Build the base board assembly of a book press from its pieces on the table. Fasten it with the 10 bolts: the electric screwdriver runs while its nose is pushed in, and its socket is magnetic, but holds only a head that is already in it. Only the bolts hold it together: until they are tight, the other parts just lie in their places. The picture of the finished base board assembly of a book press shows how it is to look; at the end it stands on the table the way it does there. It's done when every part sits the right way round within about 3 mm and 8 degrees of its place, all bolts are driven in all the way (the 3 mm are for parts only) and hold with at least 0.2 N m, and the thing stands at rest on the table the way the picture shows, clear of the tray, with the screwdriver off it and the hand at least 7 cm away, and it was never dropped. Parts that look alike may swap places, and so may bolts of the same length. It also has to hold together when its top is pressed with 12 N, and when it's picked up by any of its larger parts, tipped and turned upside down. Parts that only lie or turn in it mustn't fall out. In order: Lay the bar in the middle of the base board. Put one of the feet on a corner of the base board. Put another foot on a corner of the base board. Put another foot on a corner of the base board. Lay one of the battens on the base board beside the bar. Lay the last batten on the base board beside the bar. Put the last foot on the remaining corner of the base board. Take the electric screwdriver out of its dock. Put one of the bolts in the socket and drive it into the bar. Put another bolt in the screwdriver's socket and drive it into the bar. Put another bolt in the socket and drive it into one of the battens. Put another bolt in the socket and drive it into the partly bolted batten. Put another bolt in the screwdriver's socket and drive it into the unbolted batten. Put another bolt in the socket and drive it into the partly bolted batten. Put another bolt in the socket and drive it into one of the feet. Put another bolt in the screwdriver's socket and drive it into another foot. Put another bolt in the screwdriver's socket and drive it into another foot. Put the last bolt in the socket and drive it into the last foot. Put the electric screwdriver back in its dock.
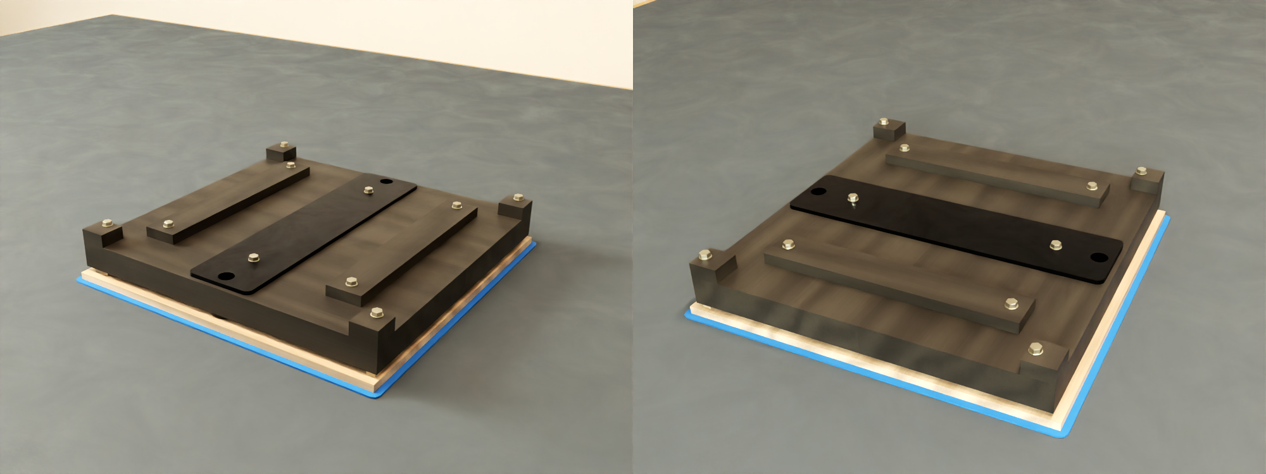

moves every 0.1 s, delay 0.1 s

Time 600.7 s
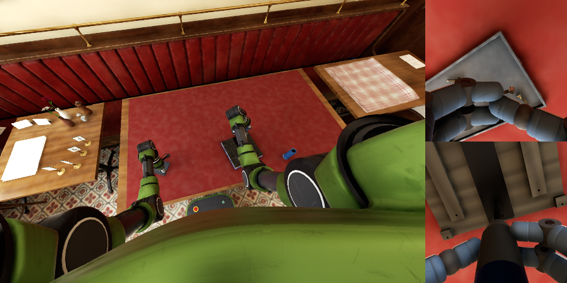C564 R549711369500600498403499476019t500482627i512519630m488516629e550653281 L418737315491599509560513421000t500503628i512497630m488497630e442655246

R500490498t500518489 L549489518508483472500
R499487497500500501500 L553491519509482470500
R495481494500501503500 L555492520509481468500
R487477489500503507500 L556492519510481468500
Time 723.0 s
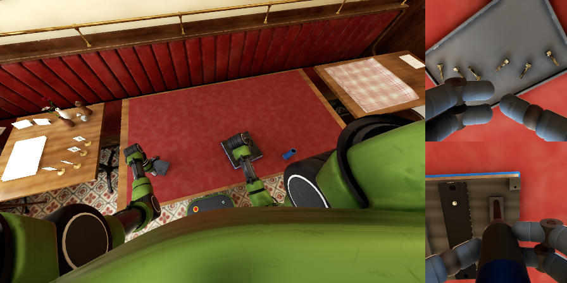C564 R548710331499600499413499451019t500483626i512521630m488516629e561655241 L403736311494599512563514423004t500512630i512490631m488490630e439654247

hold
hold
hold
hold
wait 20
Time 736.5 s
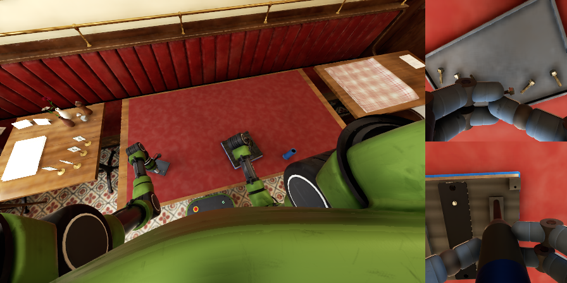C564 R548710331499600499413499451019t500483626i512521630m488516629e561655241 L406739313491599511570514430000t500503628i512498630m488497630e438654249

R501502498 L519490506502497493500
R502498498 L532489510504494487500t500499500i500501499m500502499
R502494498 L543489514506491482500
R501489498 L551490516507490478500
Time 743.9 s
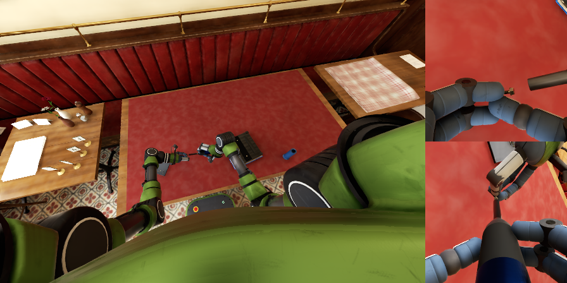C564 R486706328423563514446425538019t500483627i512520631m488516630e558656250 L458730331550576541584469456000t500503628i512498630m488497630e443655243

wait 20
Rm500489493
hold
hold
hold
hold
hold
hold
hold
hold
L501499499
L503498500501501500500
L504496500
L505496500
L505495499
L505496499
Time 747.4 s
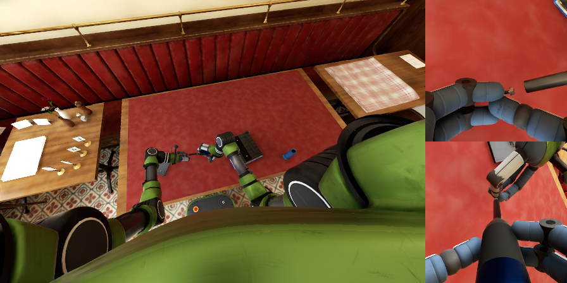C564 R486706328423563514446425538019t500483627i512520631m488516630e558656250 L459729331550576541584469455000t500503628i512498630m488497630e443655243

L504496499
L503496499
L503497499
L503497499
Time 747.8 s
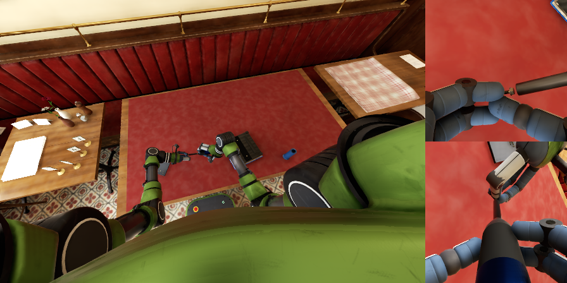C564 R486706328423563514446425538019t500483627i512520631m488516630e558656250 L460728331550576541584469455000t500503628i512498630m488497630e444655242

hold
L501498499
hold
hold
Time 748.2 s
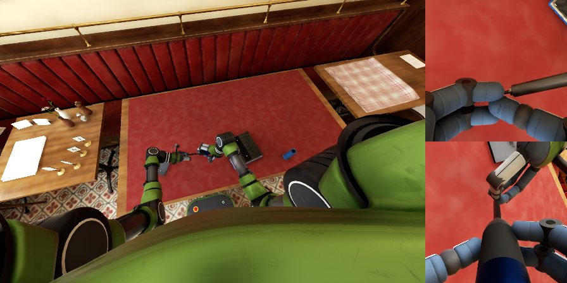C564 R486706328423563514446425538019t500483627i512520631m488516630e558656250 L461728331550576541584469455000t500503628i512498630m488497630e444655242

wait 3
L501499499
hold
hold
Lt500498499
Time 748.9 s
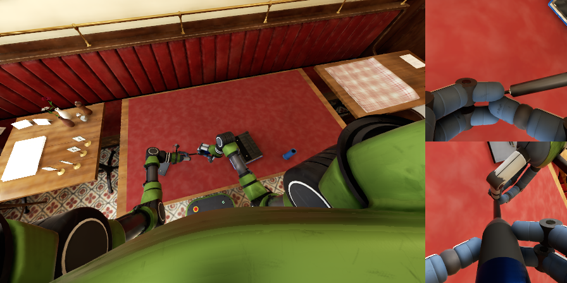C564 R486706328423563514446425538019t500483627i512520631m488516630e558656250 L461727331550576541584469455000t500503628i512498630m488497630e444655242

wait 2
Li500501499m500502499
hold
Lt500499499
hold
Lt500498499
Lt500497498i500502498m500503498
hold
Lt500498499
Li500501499m500502499
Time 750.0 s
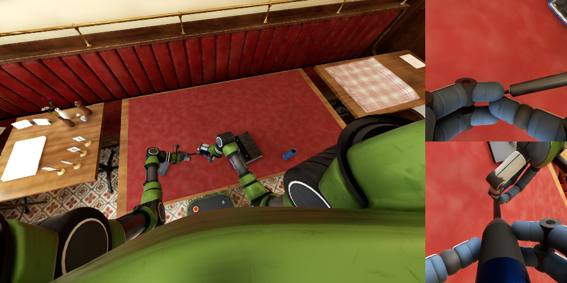C564 R486706328423563514446425538019t500483627i512520631m488516630e558656250 L461727331550576541584469455000t500503628i512497630m488497630e444655242

Lt500499500m500501499
Lt500500501
Li500499500m500501500
L498501499t500501501m500501500
L495503500
L492506500
L491507501
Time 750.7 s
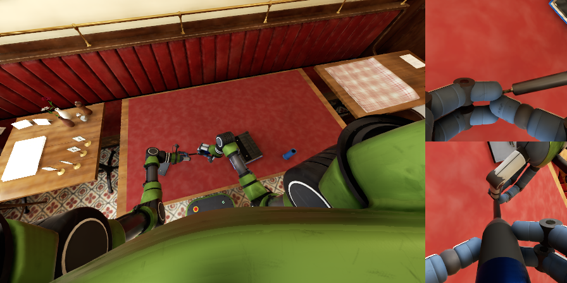C564 R486706328423563514446425538019t500483627i512520631m488516630e558656250 L460728331550576541584469455000t500504629i512496631m488496631e444655242

L490508501
L492508501m500500499
hold
L497502500t500501500
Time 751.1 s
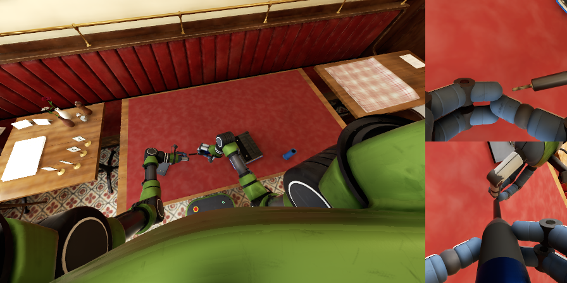C564 R486706328423563514446425538019t500483627i512520631m488516630e558656250 L458731332551576541584469455000t500504629i512496630m488496631e442655245

hold
Lm500501500
hold
Lt500500501
Rt500514493
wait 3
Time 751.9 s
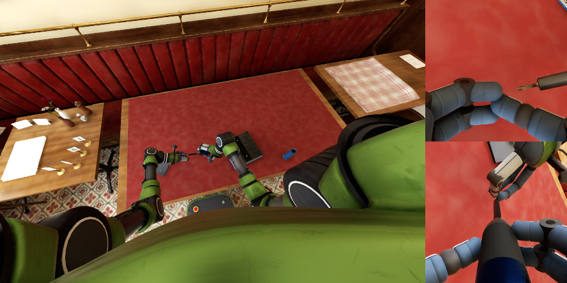C564 R486706328423563514446425538019t500483627i512520631m488516630e558656250 L457731332550576541584469455000t500504629i512496630m488496631e442655245

hold
hold
hold
Rt500513493i500486493
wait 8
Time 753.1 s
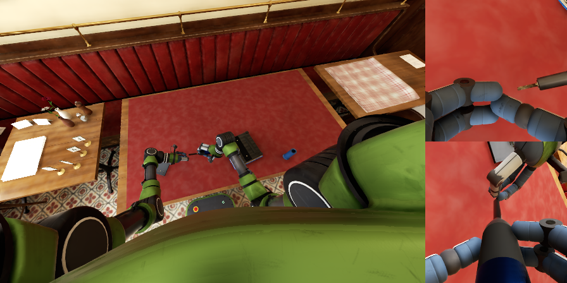C564 R486706328423563514446425538019t500483627i512520631m488516630e558656250 L457731332550576541584469455000t500504629i512496630m488496631e442655245

hold
hold
hold
hold
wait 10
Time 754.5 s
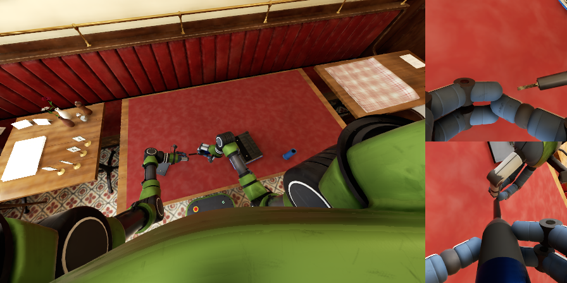C564 R486706328423563514446425538019t500483627i512520631m488516630e558656250 L457731332550576541584469455000t500504629i512496630m488496631e442655245

hold
hold
hold
hold
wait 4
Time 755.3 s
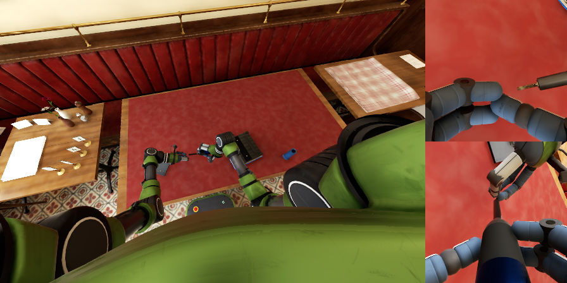C564 R486706328423563514446425538019t500483627i512520631m488516630e558656250 L457731332550576541584469455000t500504629i512496630m488496631e442655245

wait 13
Rt500514492
hold
hold
hold
hold
hold
hold
hold
hold
hold
hold
hold
hold
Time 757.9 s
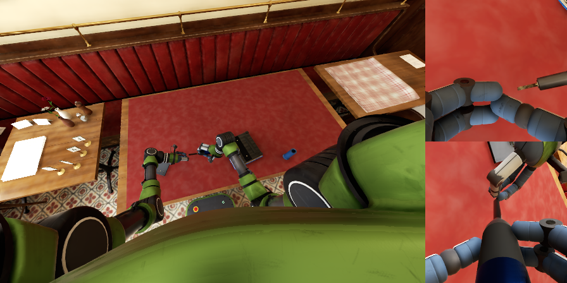C564 R486706328423563514446425538019t500483627i512520631m488516630e558656250 L457731332550576541584469455000t500504629i512496630m488496631e442655245

hold
hold
hold
hold
hold
Ri500486494
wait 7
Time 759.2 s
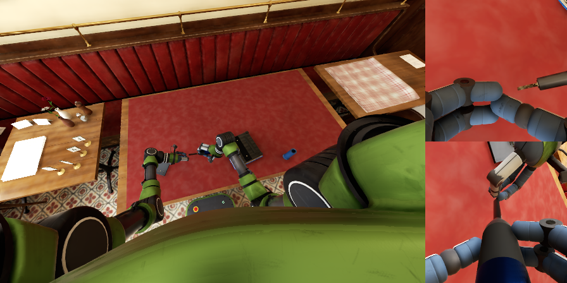C564 R486706328423563514446425538019t500483627i512520631m488516630e558656250 L457731332550576541584469455000t500504629i512496630m488496631e442655245

hold
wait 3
R503498500500500499500 L498500498500501501500
R513495504500499496500 L488501494500506506500t500502500i500498500m500499499
R525493511500497493500 L476501488499512513500t500505500i500496500m500496499
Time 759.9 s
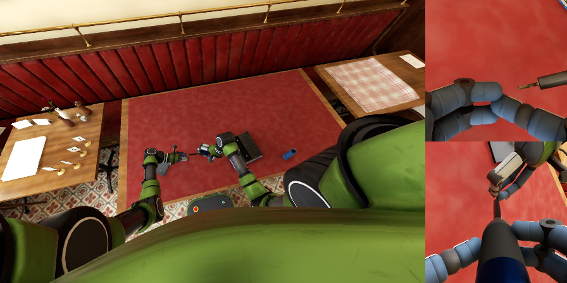C564 R486706328424563514445426538019t500483627i512520631m488516630e558656250 L456731331550577540583470454000t500504629i512496630m488496631e442655245

R538491519500495489500 L461502482499519520500t500506501i500495501m500495500
R547491527500493485500 L451504477498525526500t500505500m500495500
R553491531500492483500 L445504473498528529500i500497500
R556492534500491481500 L442504471498529531500t500501500
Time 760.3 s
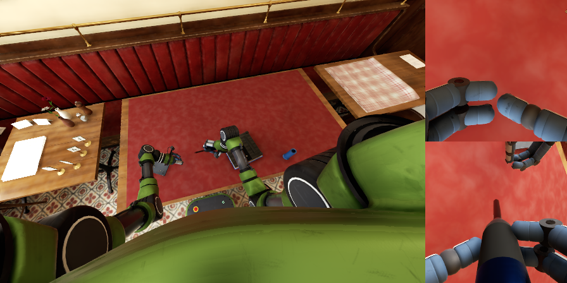C564 R499704336432573510433433534019t500483627i512520631m488516630e556656255 L443733325539587529576488436002t500510629i512491631m488491630e441654246

R557492534500491481500 L441504469499529532500
R558493533500491481500 L441505469500529533500
R559493533501491481500 L441505469498530532500
R559494533501491481500 L443504471496529530500
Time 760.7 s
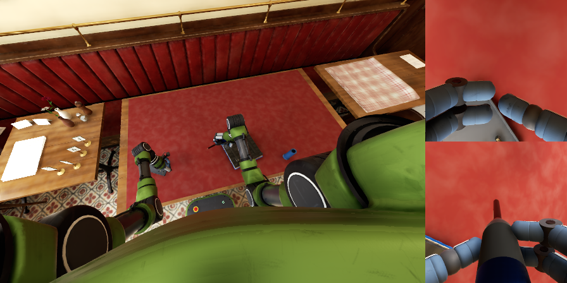C564 R514703345445583505421445527019t500483627i512520631m488516630e554656263 L427735316519596521557507418003t500511630i512490630m488490630e441655244

R559495534501491480500 L451503475495525526500
R558495535500492480500 L462502480496520521500
R558495534500492480500 L476501487
R558495534500491480500 L488500493499507508500
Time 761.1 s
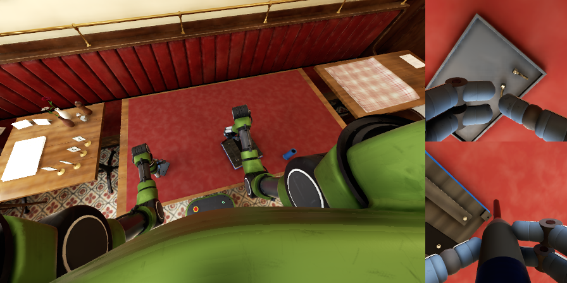C564 R532702356462592501409462519019t500483627i512520631m488516630e552655273 L412736309498599515531515406003t500511630i512490630m488490630e442655241

R559495534501491480500
R558496534501491481500
R558496534501491481500
R554498533501492482500
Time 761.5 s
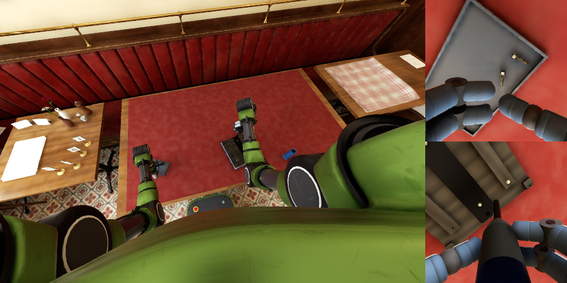C564 R552701368483599499402483509019t500483627i512520631m488516630e553652284 L410736308494599515526516405003t500511630i512490630m488490630e443656240

R544503527501493484500
R531507519501495487500
R518507510500496492500
hold
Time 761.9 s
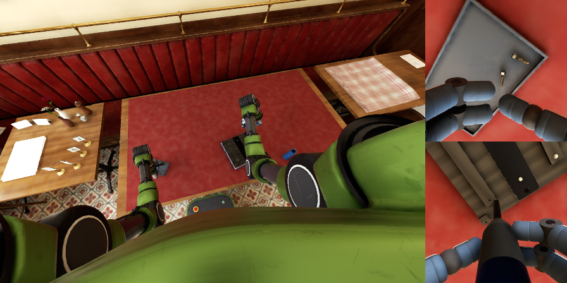C564 R564702375496600499400496503019t500483627i512520631m488516630e553650289 L410736308494599515526516405003t500511630i512490630m488490630e443655240

hold
hold
hold
hold
hold
